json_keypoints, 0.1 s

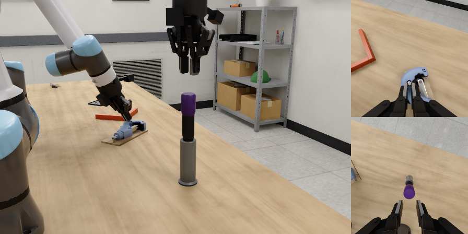R 476 -357 1055, 0 0 -100, 30 -96 0, 28. L 429 65 828, 45 19 -87, 40 -92 1, 6. Camera 148 -1066 1163, 37 89 -29, 92 -38 0
{"right": {"points": [475.7, -357.0, 1175.5, 468.4, -333.6, 1055.5, 482.7, -379.8, 1055.4]}, "left": {"points": [375.3, 42.3, 933.1, 434.2, 52.9, 828.2, 423.7, 76.7, 828.0]}}

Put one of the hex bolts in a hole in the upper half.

{"right": {"points": [475.7, -356.9, 1175.5, 468.4, -333.6, 1055.5, 482.7, -379.8, 1055.4]}, "left": {"points": [374.4, 42.7, 931.2, 432.9, 55.7, 826.8, 424.8, 74.0, 826.5]}}
